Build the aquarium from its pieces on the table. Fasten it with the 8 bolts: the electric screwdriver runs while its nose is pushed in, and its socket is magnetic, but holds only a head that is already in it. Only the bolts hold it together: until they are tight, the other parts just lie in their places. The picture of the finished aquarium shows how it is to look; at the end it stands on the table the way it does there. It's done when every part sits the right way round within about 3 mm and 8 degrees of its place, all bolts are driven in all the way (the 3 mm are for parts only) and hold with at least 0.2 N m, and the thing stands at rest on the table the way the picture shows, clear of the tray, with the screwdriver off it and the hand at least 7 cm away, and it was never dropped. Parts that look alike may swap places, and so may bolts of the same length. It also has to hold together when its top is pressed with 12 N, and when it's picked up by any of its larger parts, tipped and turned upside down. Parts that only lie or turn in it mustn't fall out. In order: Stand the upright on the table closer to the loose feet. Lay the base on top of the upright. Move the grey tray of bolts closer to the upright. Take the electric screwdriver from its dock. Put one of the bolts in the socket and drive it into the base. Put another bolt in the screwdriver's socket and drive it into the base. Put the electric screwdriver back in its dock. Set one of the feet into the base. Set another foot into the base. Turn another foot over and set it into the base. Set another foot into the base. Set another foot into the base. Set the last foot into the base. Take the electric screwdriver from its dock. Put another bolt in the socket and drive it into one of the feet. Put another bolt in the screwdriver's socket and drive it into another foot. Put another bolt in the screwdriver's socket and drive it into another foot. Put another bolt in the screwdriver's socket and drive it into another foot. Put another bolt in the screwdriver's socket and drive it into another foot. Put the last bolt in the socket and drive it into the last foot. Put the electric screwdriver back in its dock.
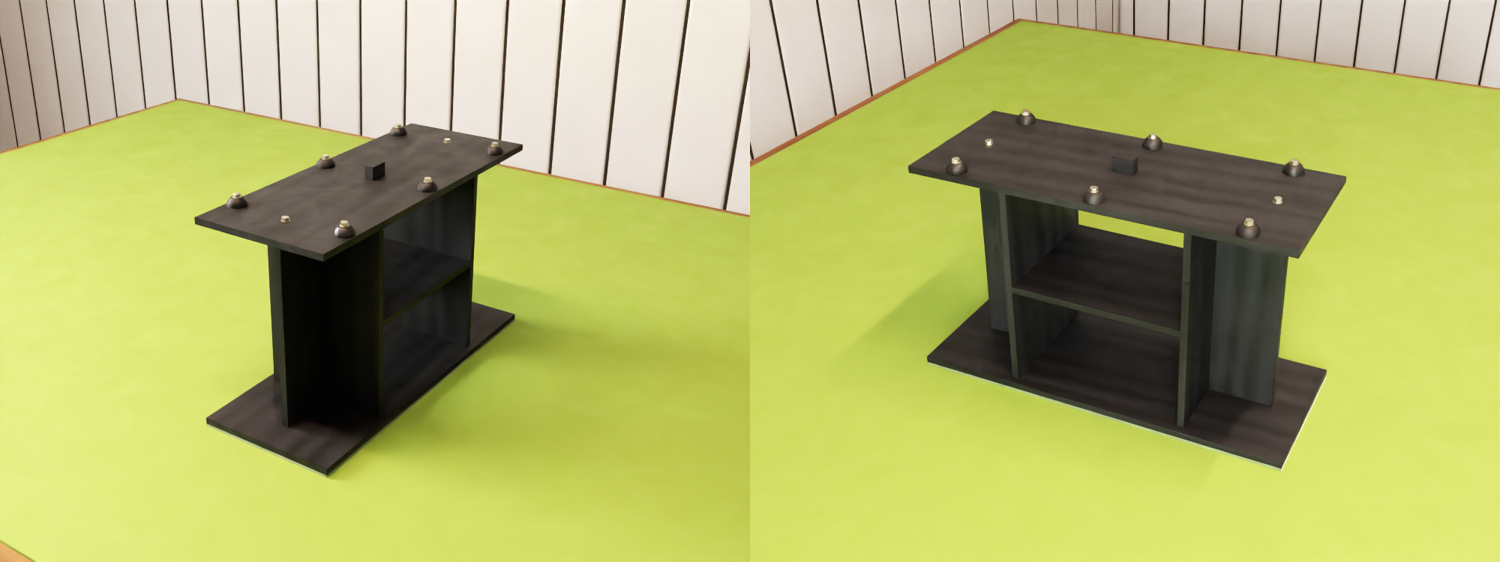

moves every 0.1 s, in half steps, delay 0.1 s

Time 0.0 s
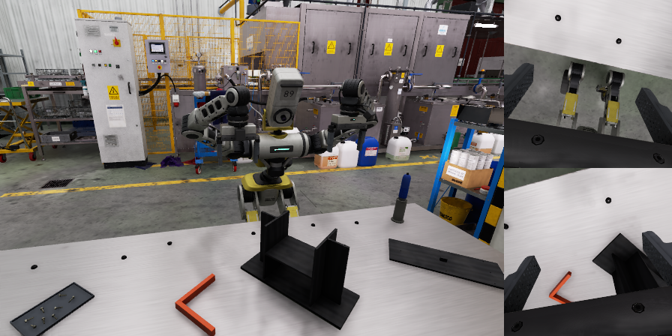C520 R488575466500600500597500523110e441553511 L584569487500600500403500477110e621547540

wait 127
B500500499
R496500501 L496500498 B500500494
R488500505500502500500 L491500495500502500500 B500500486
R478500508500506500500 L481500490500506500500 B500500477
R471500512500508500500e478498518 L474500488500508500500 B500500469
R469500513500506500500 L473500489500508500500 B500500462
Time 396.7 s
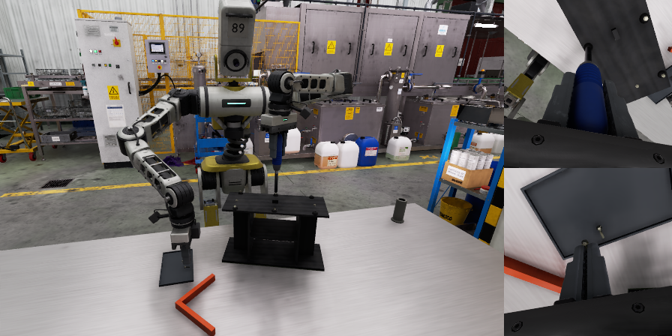C520 R453632416504600498486502599002e400554464 L519564451499600501426500433029e575513496

R531434518490432488500e469466503
R534434522487428487500
R536432522485426489500 L500508500
R536432522484426490500
R534432522481426490500
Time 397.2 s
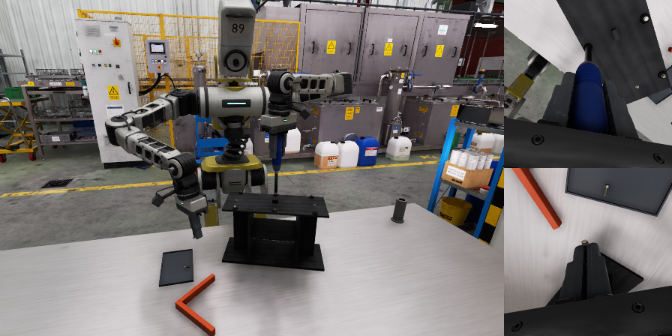C520 R462613422518598493428518567002e393546465 L519564451499600502426501433029e575513496

R532432523478428489500
R534432522475428492500e484472506 L500508500
R535434520472428492500
R540442524471428493500 L500510500
R543454527469430494500
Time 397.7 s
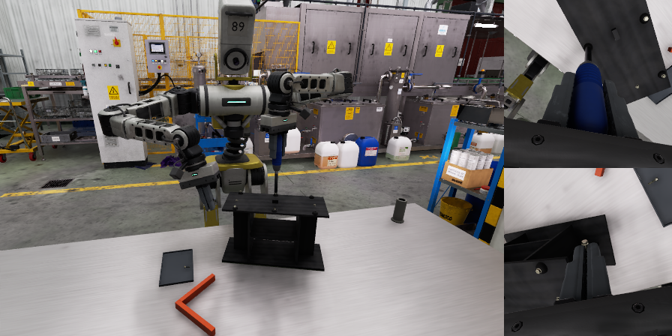C520 R472594428533594488406533500002e389540466 L519564451499600501426500433029e575512496

R548468530466432494500
R552482535466432494500 L499508498
R558496538465432495500
R561506543461434496500e518506490
R560514541462440498500 L500510500
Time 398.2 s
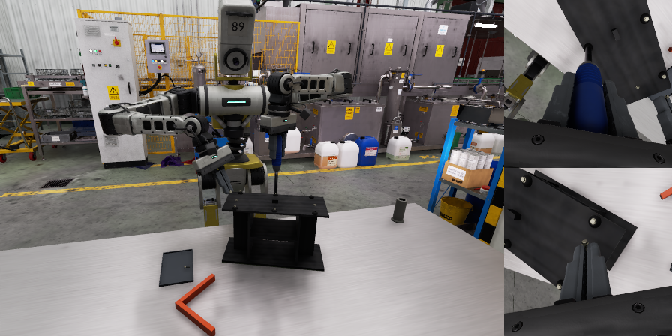C520 R486588438546587484430524433002e392541464 L519565451500600502426501433029e575513495

R553516536465448498500
R543518529472458497500
R532518523477468498500
R520518515486480499500
R511518507494490499500
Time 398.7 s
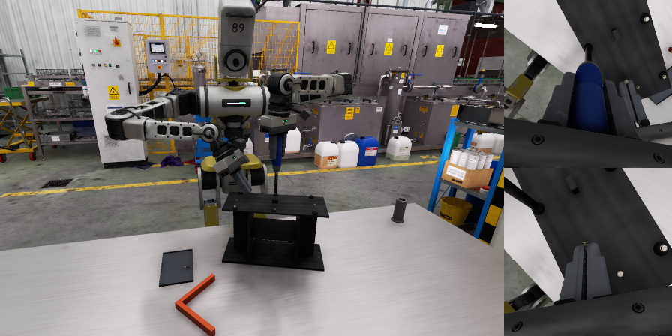C520 R498593446555581481465502406002e397544463 L519565451499600502426501433029e575513496

R504518502497496500500
R500514500 L500510500
R500510500
hold
R502506499
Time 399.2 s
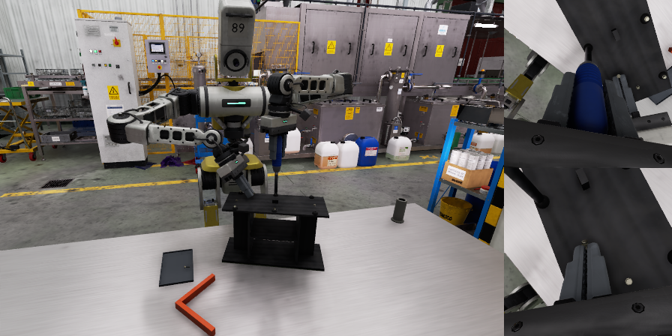C520 R499596447556581480468500405002e397546463 L519565451499600501426500433029e575513496

hold
L499510498
hold
hold
hold
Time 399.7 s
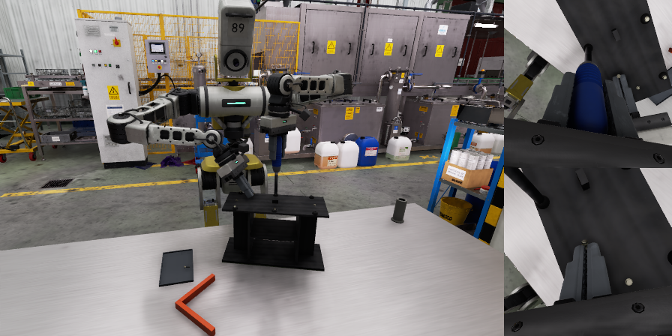C520 R499596447556581480468499405002e397546463 L519565451500600502426501433029e575513495

L500510500
hold
hold
hold
hold
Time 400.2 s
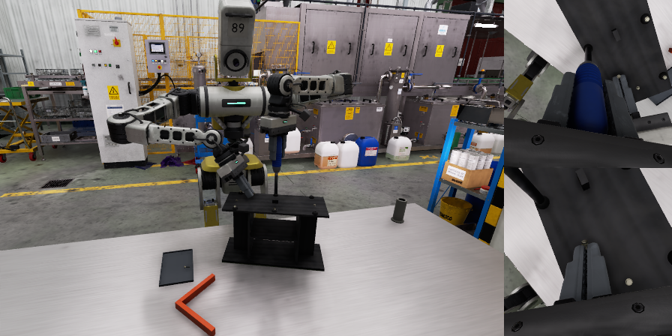C520 R499596447556581480468499405002e397546463 L519566451499600501427500432029e575514496

hold
hold
hold
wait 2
L500504500
L500496500
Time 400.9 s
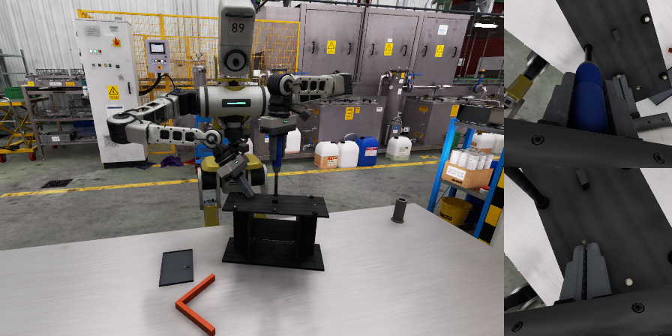C520 R499596447556581480468500405002e397546463 L519565451499600501426500432029e575513496

hold
hold
hold
hold
hold
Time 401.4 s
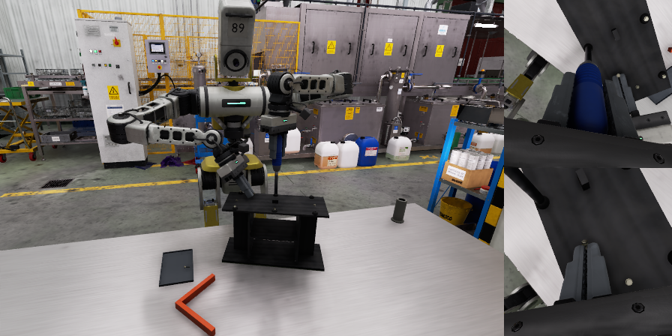C520 R499596447556581480468500405002e397546463 L519565451499600501426500433029e575513496

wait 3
L500498500
L499492498
L499482498
L499470498501500502500
L503468495502500506500
L507474489504500515500
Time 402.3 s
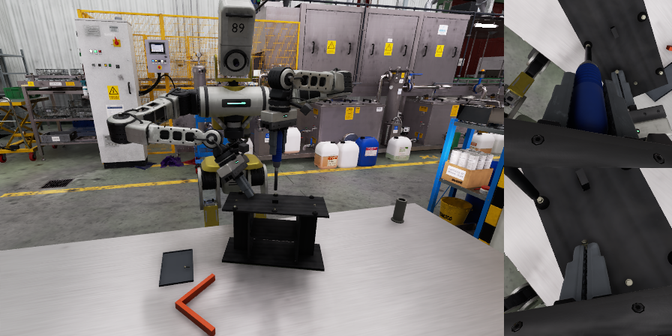C520 R499596447556580480468500405002e397546463 L519560451497600503426500433029e575512496

L512486483508498525500
L515502474514500538500
L519518466517500548500
L524534460519500557500
L526538460519500557500e506564495
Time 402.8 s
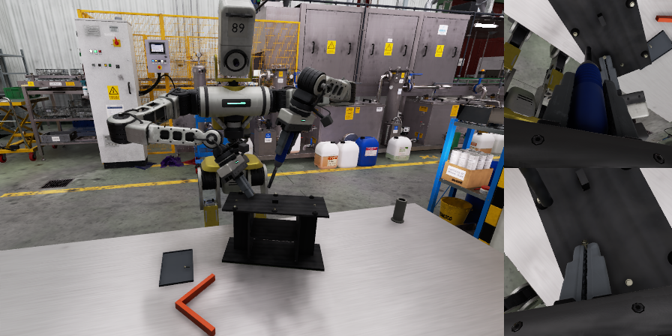C520 R499596447556581481468500405002e397546463 L523562443459590516430480431029e580524497

L523534465517500551500
L515524474514500538500
L509516482508500525500
L505506488504500515500
hold
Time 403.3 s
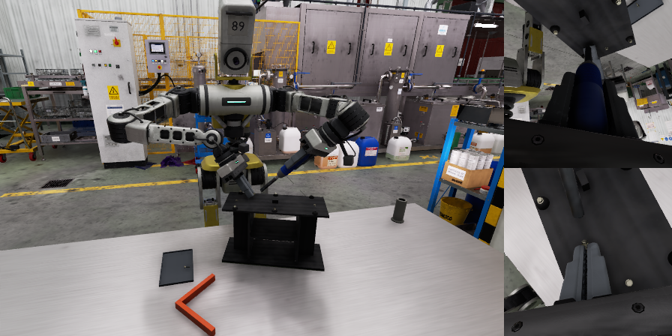C520 R499596447556580480468500405002e397545463 L527568437432569525439466428029e577534494

L500500500
hold
hold
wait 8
L497500500
L494502502
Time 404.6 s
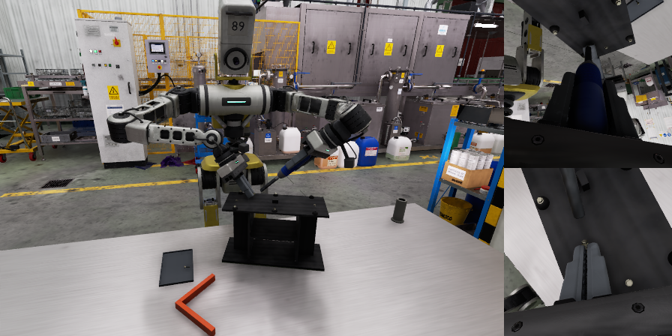C520 R499596447556580480468500405002e397545463 L527568437432569525439467428029e576534494

L488506505
L484508506
L484508506
L488508505
R497504500 L494506502
